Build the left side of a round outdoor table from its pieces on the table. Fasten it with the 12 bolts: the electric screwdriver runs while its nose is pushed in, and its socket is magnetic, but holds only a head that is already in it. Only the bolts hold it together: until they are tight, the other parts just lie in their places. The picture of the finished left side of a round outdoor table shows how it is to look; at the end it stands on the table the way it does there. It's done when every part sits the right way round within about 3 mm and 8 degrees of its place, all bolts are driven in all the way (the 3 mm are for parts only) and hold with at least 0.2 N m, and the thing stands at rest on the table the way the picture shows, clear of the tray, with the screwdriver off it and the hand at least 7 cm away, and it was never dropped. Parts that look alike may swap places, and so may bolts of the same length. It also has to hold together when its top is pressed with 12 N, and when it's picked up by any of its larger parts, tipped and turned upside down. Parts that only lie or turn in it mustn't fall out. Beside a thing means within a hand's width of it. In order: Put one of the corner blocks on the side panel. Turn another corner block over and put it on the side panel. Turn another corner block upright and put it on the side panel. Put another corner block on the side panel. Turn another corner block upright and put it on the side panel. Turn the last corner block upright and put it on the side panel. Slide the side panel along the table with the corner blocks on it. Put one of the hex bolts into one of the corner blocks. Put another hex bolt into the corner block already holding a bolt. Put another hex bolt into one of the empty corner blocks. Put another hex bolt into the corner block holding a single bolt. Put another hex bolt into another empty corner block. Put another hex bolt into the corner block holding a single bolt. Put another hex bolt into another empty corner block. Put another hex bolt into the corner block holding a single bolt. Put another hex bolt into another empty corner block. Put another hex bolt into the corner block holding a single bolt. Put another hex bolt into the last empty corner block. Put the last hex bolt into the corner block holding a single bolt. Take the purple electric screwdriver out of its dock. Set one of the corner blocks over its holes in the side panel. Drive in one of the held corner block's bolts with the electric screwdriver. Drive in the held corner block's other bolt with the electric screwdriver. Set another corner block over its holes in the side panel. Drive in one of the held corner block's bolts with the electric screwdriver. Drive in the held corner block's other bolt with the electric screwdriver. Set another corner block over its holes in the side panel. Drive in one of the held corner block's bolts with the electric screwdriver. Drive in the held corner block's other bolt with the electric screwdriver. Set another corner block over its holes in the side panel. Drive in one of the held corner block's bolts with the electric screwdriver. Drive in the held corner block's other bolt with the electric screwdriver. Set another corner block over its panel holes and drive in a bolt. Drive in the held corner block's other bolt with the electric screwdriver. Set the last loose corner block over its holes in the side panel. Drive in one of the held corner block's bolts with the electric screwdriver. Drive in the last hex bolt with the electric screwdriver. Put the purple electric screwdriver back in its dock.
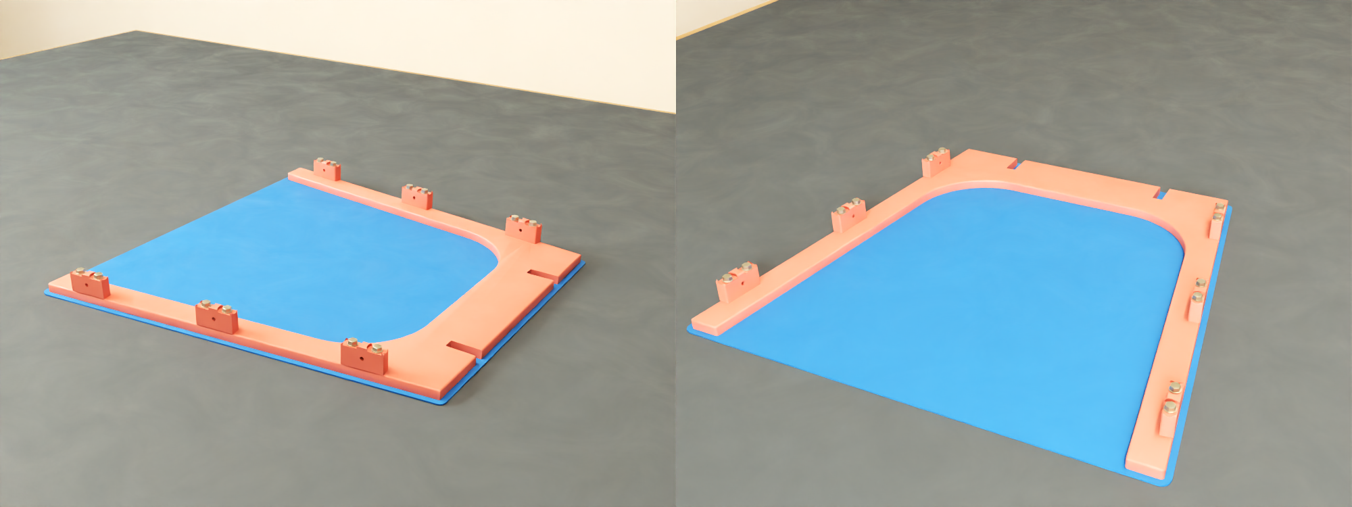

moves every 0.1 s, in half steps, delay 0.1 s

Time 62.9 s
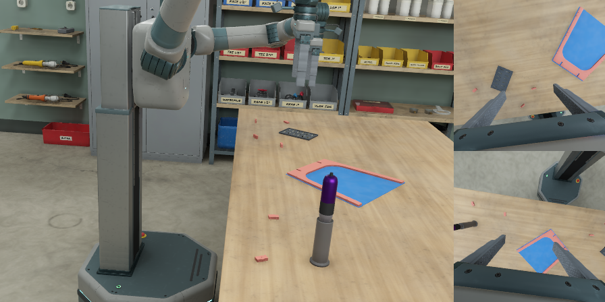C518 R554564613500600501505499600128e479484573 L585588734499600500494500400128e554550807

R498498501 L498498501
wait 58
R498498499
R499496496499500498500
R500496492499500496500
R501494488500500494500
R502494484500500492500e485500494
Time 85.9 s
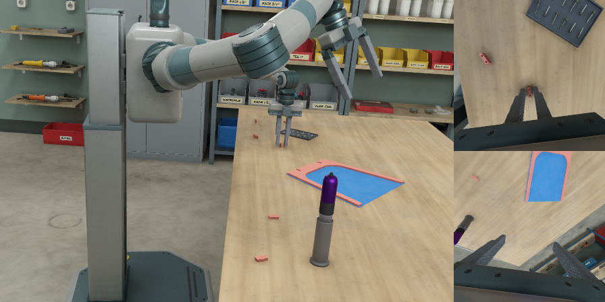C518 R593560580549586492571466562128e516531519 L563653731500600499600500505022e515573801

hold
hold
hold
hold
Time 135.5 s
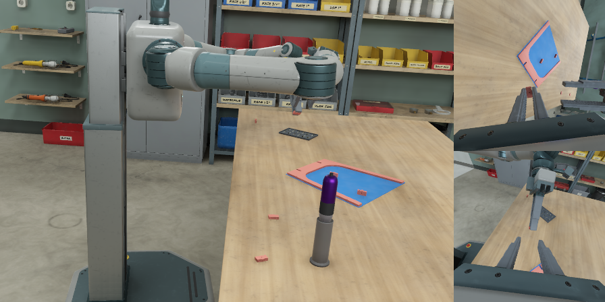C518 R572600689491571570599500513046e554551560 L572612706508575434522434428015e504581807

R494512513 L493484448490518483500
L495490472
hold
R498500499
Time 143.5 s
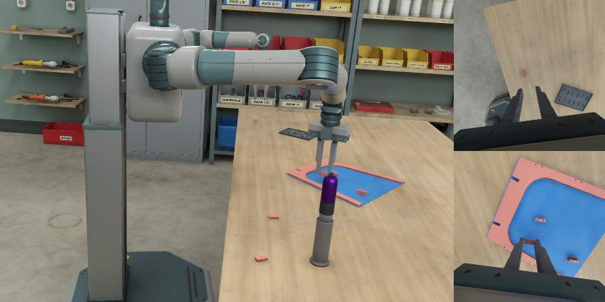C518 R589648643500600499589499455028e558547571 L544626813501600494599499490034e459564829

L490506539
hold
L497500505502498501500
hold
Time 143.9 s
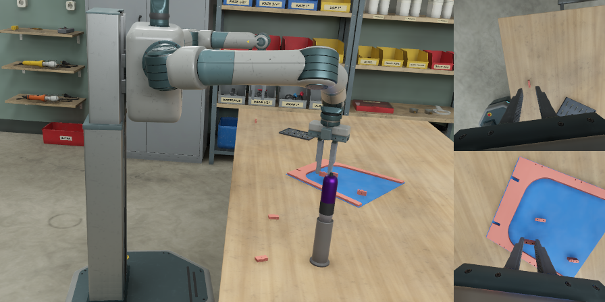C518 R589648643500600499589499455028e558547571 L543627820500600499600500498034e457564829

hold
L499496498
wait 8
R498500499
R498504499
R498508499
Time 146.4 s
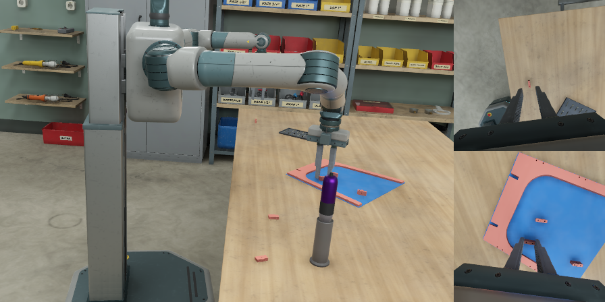C518 R589652643501600500589500455028e558549570 L543627820500600499600500498034e457564829

R499498498
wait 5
R498498499500500500515
R498498499500500500513
hold
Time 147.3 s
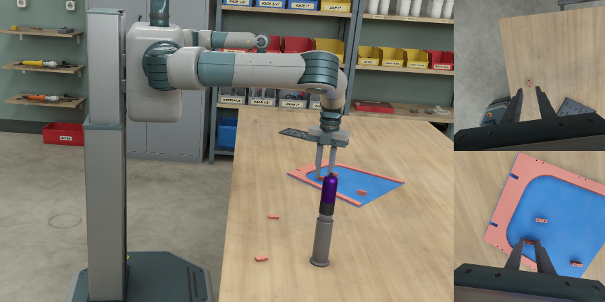C518 R589652643501600500589499455028e558549570 L543627820500600499600500498034e457564829

hold
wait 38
R499490498 L499504498
R499478498 L499510498
R497454497502498501500 L499524498
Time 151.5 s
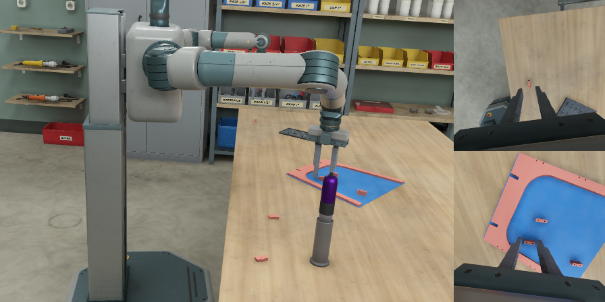C518 R589651643501600500589500455041e558549571 L543628820500600499600500498034e457564829

R495432495504496501505 L499536498
R490408485508492500500 L499548498
R484394475515486500500 L499556498
R477386463523478500500 L497558497
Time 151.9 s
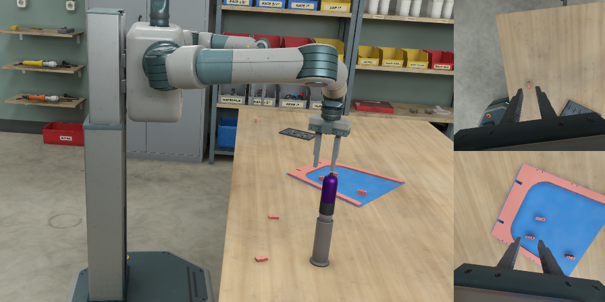C518 R588640642500600503591501458046e556544567 L543634820500600499600500498034e457565829

R469384454531472502500e439472388 L497554497
R463384447535468501500 L497544497
R461384444538466498500 L499534498
R460384442538466496500 L498520499
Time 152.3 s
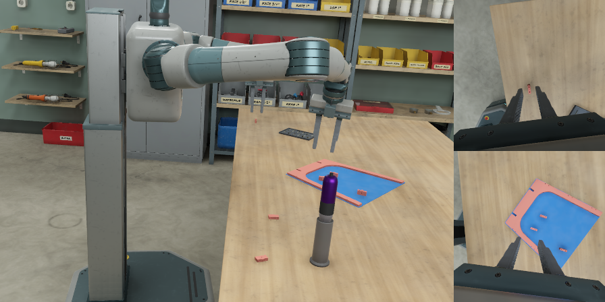C518 R583621634499598520596507473046e547539549 L543643820500600499600500498034e458567829

R460380442539466494500 L498510499
R458380441539466494500e410510402
R457380443539468492500
R461388446537470491500
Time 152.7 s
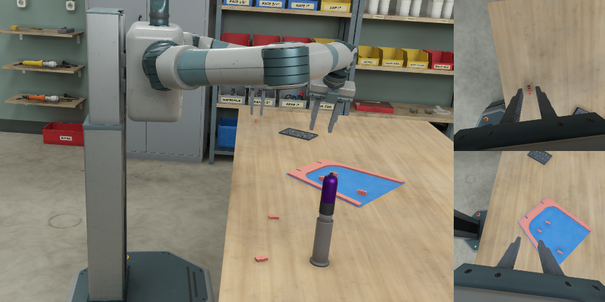C518 R577601625496591541600507494046e532540530 L543646820500600499600500498034e458568829

R466398449536474491500
R473420460529480493500
R481440470520484495500
R488464482511490497500
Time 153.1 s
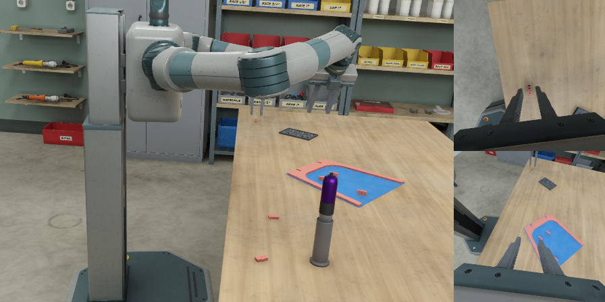C518 R572585617494582557600501509046e519542518 L542646820500600499600500498034e458568829

hold
hold
hold
hold
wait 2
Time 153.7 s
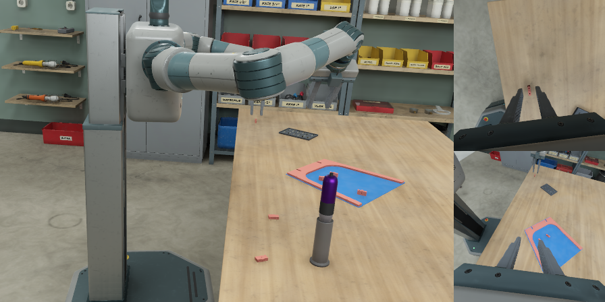C518 R571582615493580559599500512046e516543516 L543646820500600499600500498034e458568829

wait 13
L499500498500500500488
L497506495
L498512493
L496520491500502500500
L496526491
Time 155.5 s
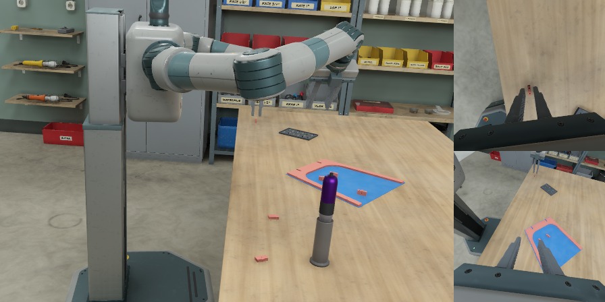C518 R571582615493580559599500512046e516543516 L542647819500600499600500498022e458568829

L496528491
L498524493
L499518496
L499512498
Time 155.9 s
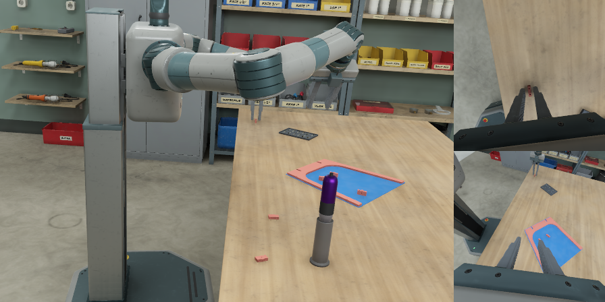C518 R571582615493580559599500512046e516543516 L542652818500600499600500497022e458569829

hold
hold
hold
L498498499500502500478
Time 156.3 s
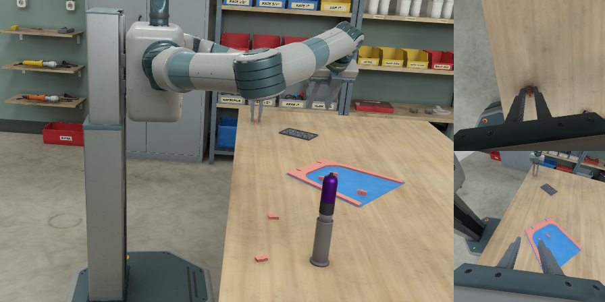C518 R571582615493580559599500512046e516543516 L542653818500600499600500497022e458570828

hold
hold
hold
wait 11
R500498494499502498500 L498488499
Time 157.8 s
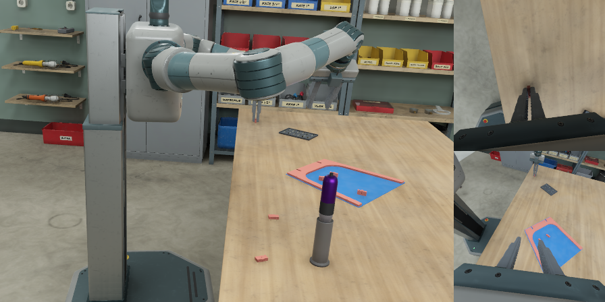C518 R571582615493580559599500512046e516543516 L542653818500600499600500497007e458570828

R504498485495502497500 L500476500
R512496472488506491500 L501458496
R519498460479508486500e494480500 L503442490500504500500
R525498447472510482500 L513436474500512500500
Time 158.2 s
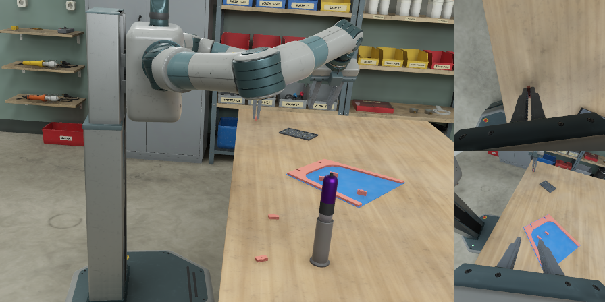C518 R572582613497583556599497510046e516543516 L542649818500600499600500497007e458569829

R528498435468512481500 L524438457500522500500
R531496430464514478500 L538452434500534500500
R534496426464514478500 L550468412500544500500e571506484
R535496424463514476500 L560482400500552500500
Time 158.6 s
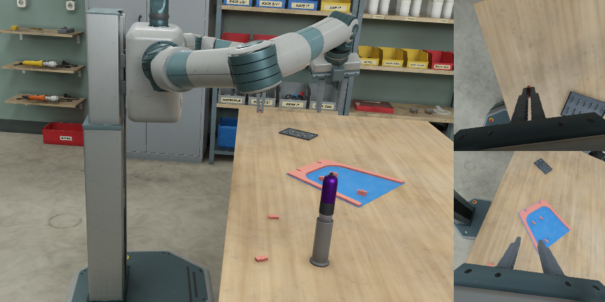C518 R577582602510591540599487505046e514539515 L547640811500600499599500483007e462569828

R535494424463514476500 L566488391500556500500
R533494424463514476500 L569492388500558500500
R533492424463514476500 L570492386500560500500
R532490426464514478500 L570492386501560498500
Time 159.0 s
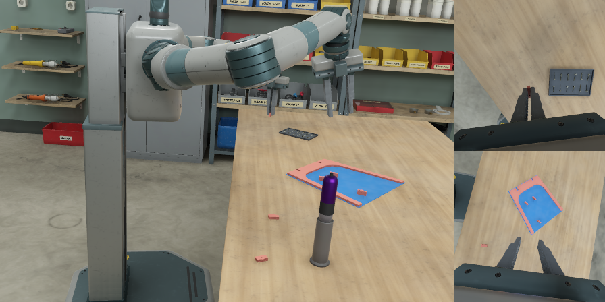C518 R584581590525595519597474501046e512536515 L558638793500600499588500452007e476571824

R530490427464514478500 L568492386501560498500
R527490437468512479500e499486504 L567494388501558498500e603508447
R520490447474510483500 L567492388500558500500
R514492464480508489500 L567492388500558500500
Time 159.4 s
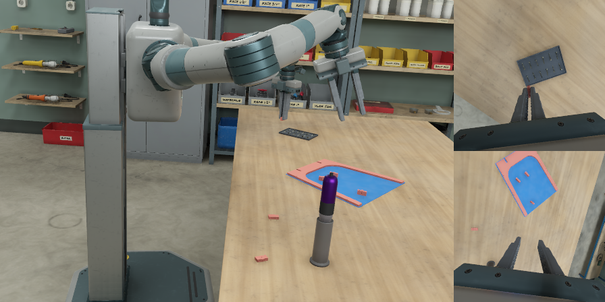C518 R589580579538593499593462500046e511535515 L570637774500600500567500425007e493574816

R508494477 L568492386498560499500
R505496489495502497500 L569494388499560498500
L571494389501560498500
L571492390501558498500
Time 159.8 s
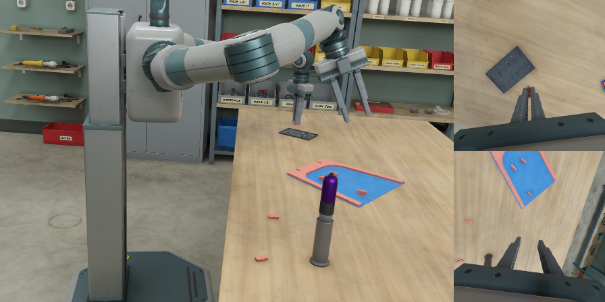C518 R591579575541591492591459500046e511534515 L582636755499600499537500407007e509574805

L569490390501558498500
L563492397501554498500
L558492406501550498500
L545494425499540498500
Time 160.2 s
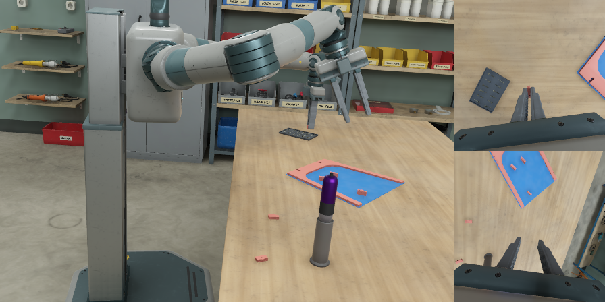C518 R591579574541591492591459500046e511534515 L593635738500600500505500400007e524574791

L533496445498530499500
L519496468499518498500
hold
hold
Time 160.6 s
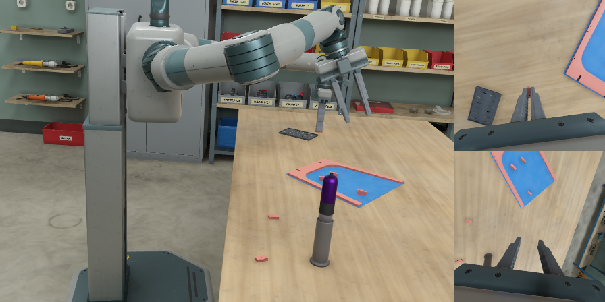C518 R591579574541591492591459500046e511534515 L599635729500600500489500401007e531573781

L500498500500500500500
hold
R498498501
hold
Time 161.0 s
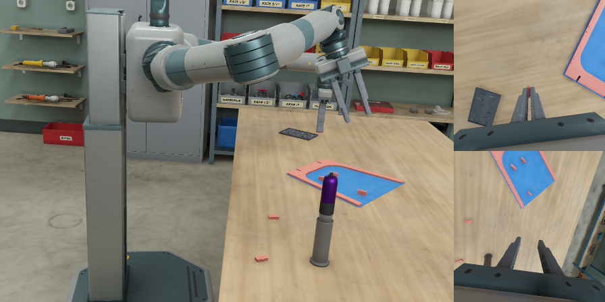C518 R591579574541591492591459500046e511534515 L600635728500600500488500401007e532573781

hold
B500500492
B500500477
L496498499 B500499460
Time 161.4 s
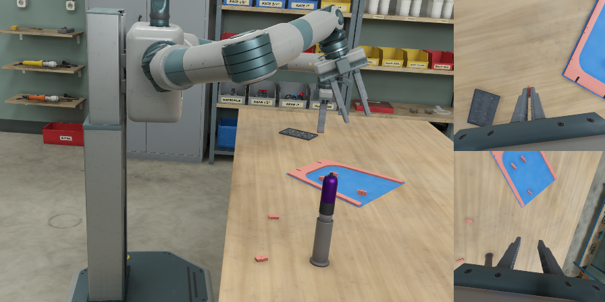C518 R589579572541591491591459499046e510534514 L601635726500600499486499401007e533573780

B500499447
B500499438
B500499434
B500499436
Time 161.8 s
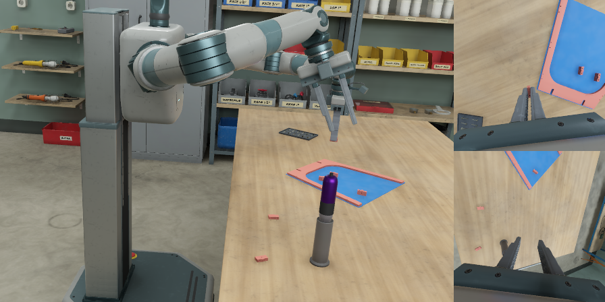C518 R572579546539591484590459483046e487534504 L609635696500600500470500405007e549573763

B500500443
R497498503498500499500 B500500454
R498496506 B500499469
B500499486
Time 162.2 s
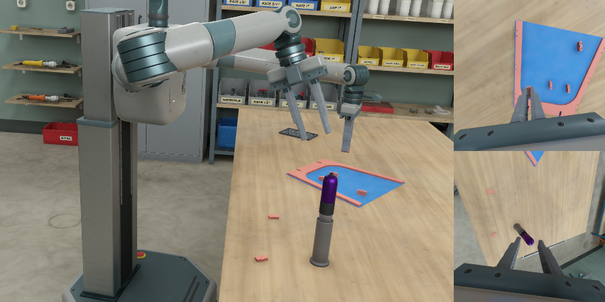C518 R553579526536591478586458470046e459534497 L612635668500600500456500410007e565573741

hold
hold
hold
hold
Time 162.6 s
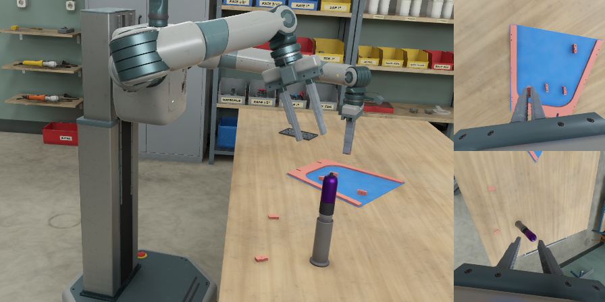C518 R551579524536591477585458469046e455534496 L612635665500600500454500411007e567573738

hold
hold
hold
hold
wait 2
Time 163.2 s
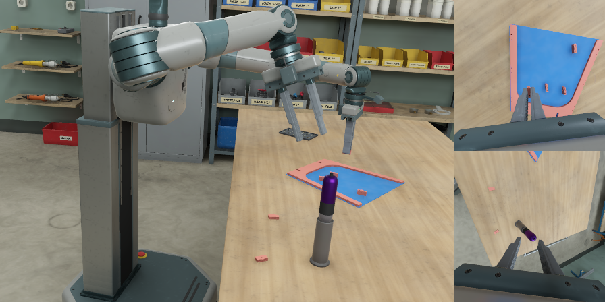C518 R551579524536591477585458469046e455534496 L612635665500600500455500411007e567573738

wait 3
L499504502
L499512502
L499524504
L499536504
L501546504
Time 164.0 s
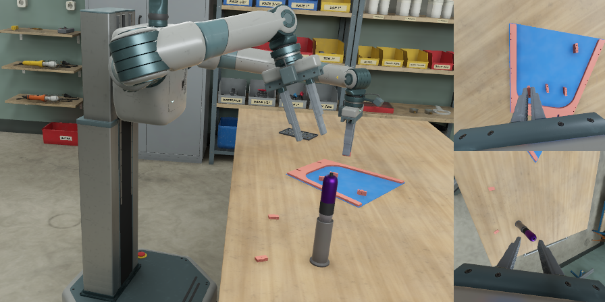C518 R551579524536591477585458469046e455534496 L612637665500600500455500411007e567574738

L501552504
L499546504
L499536504
L497524503
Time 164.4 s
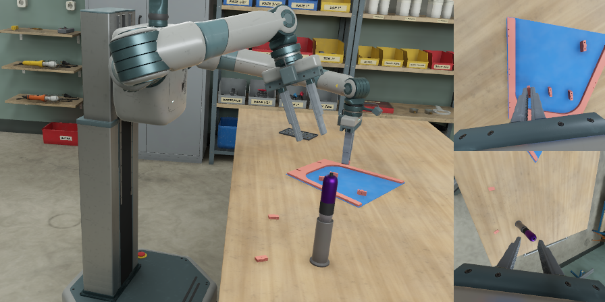C518 R551579524536591477585458469046e455534496 L613645666500600500455500411007e566578738

hold
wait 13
L499500504
L499502504
L499504504
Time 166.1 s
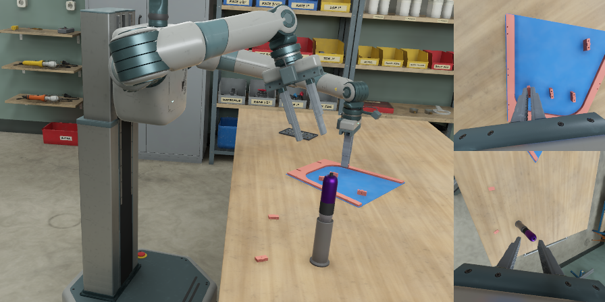C518 R551579524536591477585458469046e455534496 L612648666500600500455500411007e566579738

L499508502
L498510501
L498512501
L497512503
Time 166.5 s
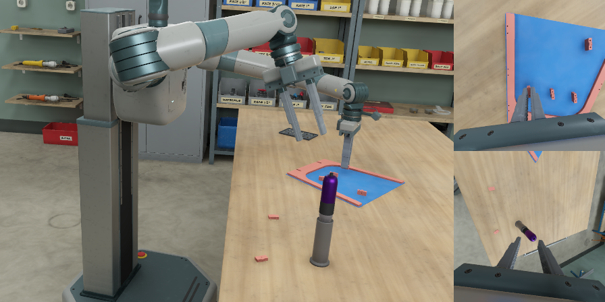C518 R551579524536591477585458469046e455534496 L613649666500600500455500411007e566580738

L497512503
L497510503
L497508503
L499506504
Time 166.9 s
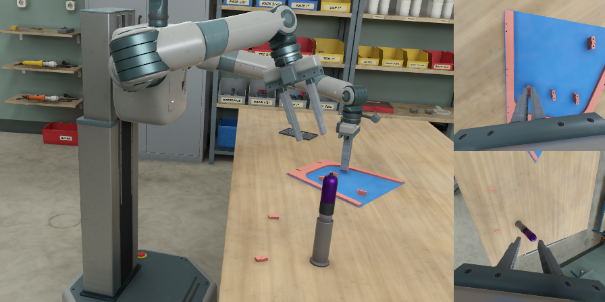C518 R551579524536591477585458469046e455534496 L612651666500600500455500411007e565581738

L499504504
L499504502
hold
L498498501
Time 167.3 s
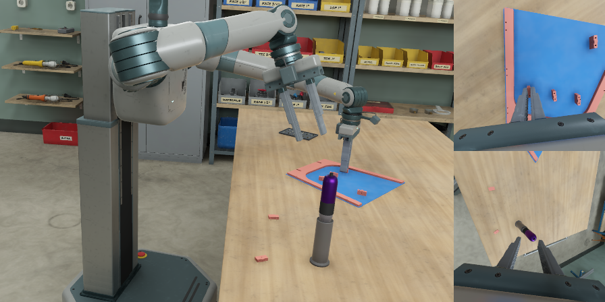C518 R551579524536591477585458469046e455534496 L612653667500600500455500411007e565582738

hold
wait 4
L499498502500500500522
hold
hold
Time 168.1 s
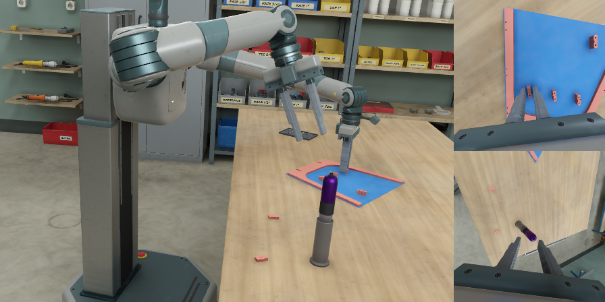C518 R551579524536591477585458469046e455534496 L612653667500600500455500411029e565582738

hold
L498498501
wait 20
R497500503500502500488 L499496502
R494510513504506501500 L499488502
R491522525508514502500 L497474503
R487540542515526504500 L495454503500496500500
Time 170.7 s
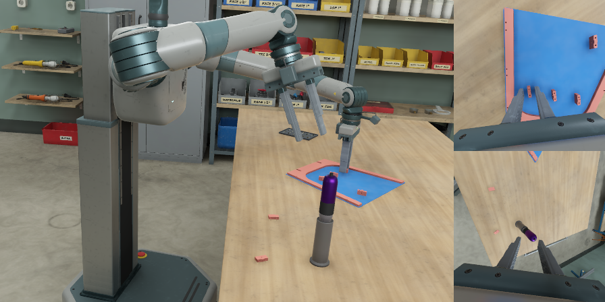C518 R551580525535591477585459468046e456534496 L612652667500600500455500411029e565582738

R480558559521538506500 L492434506498490501516
R476576574527550507500 L482414512493478504500
R473588586528558510500 L472400519488462507500
R474594590528562510500e558510514 L455396529481444509500
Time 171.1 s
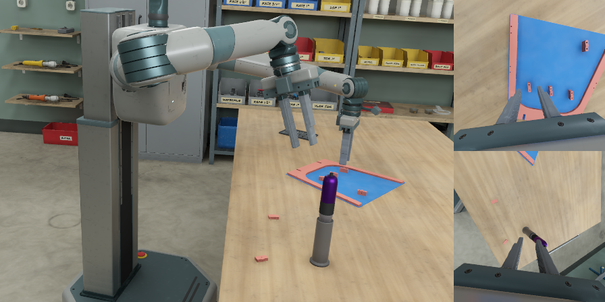C518 R548589533529594481578465448034e460535496 L611643667499600498459498409045e566577740

R473596594528564512500 L445396535476428514500
R471596594527564514500 L437396541474416520500
R469594593525566515500 L434396545472410526500
R469596591523566516500 L432396544473408530500
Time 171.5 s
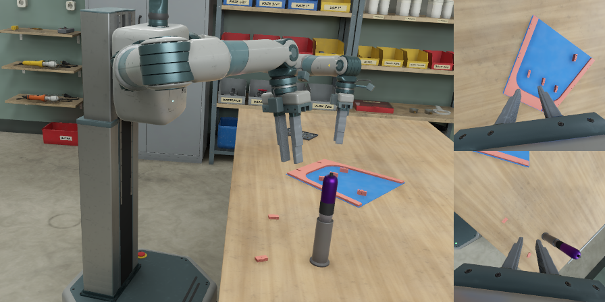C518 R544605548517598488555480419034e469537499 L603626672496599485496485401045e562573754

R472594588521564516500e569528522 L432396546474410535500
R475594578517556515500 L430394545475410539500
R479594565513546512500 L432394544474412543500
R484596545508532508500 L430394544475414547500
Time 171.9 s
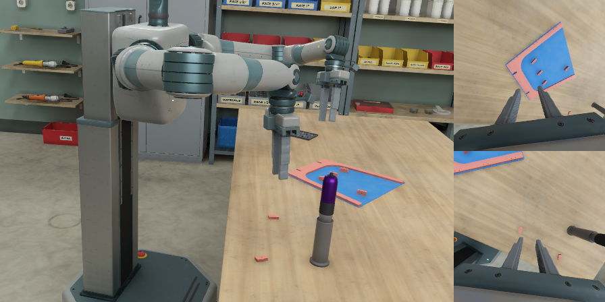C518 R540621562505600496523495403034e480542502 L593609679492594467549475416045e554569771

R488592528505520505500 L433396542476418550500
R494584515503510503500e523542508 L436402539481424549500
R495574505 L443412535484434545500
R498558501 L455430527486450538500
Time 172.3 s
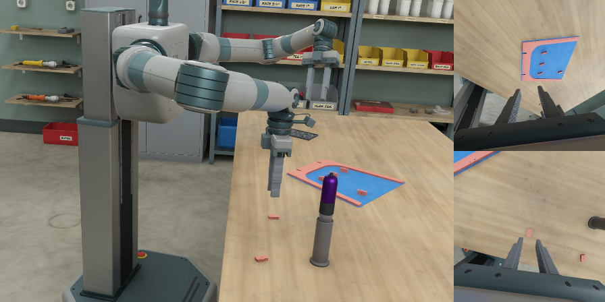C518 R538637568500600499508499400034e486550504 L582592686488586450587484453045e544565785

R498540499 L468450520488466528500
R500522500 L480470511493482517500
hold
hold
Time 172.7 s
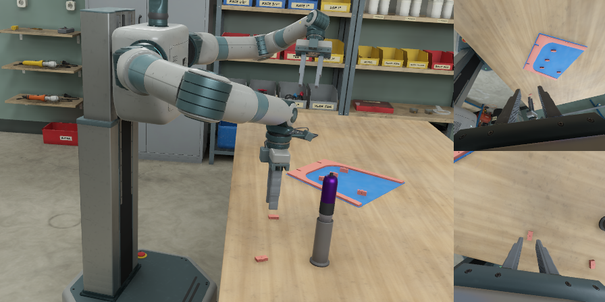C518 R538645568499600499508499400034e487554504 L576582690486580442597499475045e538563792

R498500499
hold
L498498499500500500500
hold
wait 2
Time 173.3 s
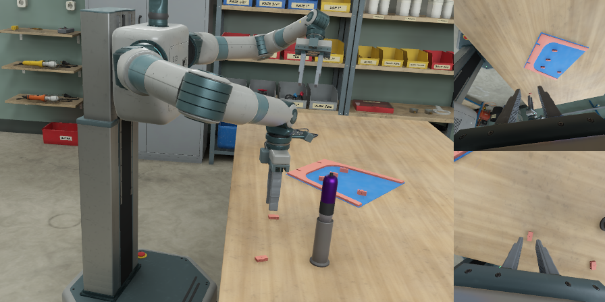C518 R538645568500600499508499400034e487554504 L576582690486580441597500476045e538563792

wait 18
R498500499500502500493
R500506500
R502514501500504500500
R506522502
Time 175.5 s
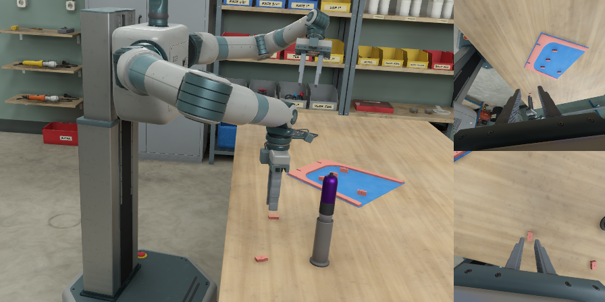C518 R538646568500600499507499400027e487554505 L576582690486580441597500476045e538563792

R506528502500504500500
R506530502501504498500
R504530501
R502524501
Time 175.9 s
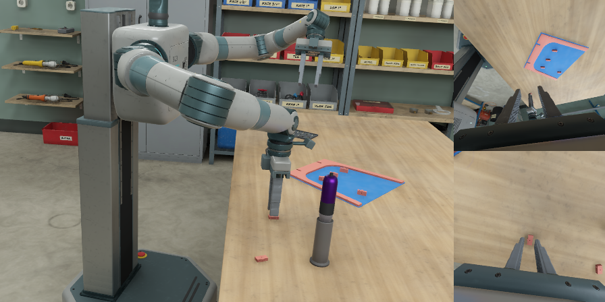C518 R539651569500600499505499400027e489557505 L576582690486580441597500476045e538563792

R500516500500502500500
hold
hold
hold
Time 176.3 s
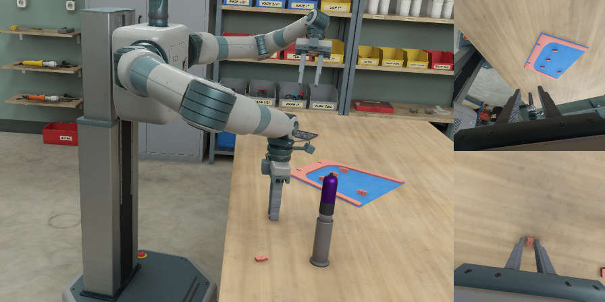C518 R539654569500600499504499400027e489559506 L576582690486580441597500476045e538563792

R500498500500500500473
hold
hold
hold
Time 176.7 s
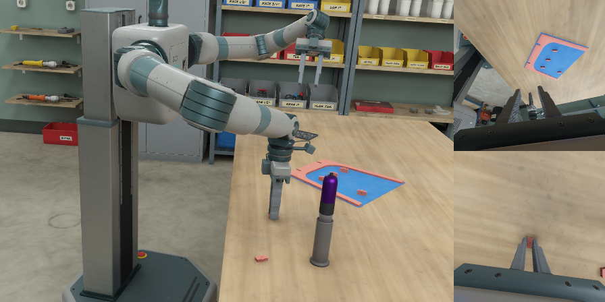C518 R540654569499600499504499400015e490559506 L576582690486580441597500476045e538563792

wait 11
R498488499e502488501 L497502489
R498476501 L496504476498500499500
R501454504502500499500 L495510455496500501500
R503436511504500499500 L496516437494500500500
